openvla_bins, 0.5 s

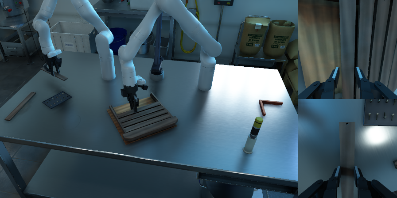R -620 -181 1592, 4 79 61, -61 50 -62, 30. L -85 45 1338, 9 89 46, 44 37 -82, 38. Camera 914, 0 -79 -61

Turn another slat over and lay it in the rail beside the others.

166 129 71 131 198 138 62 128 119 123 128 128 127 115
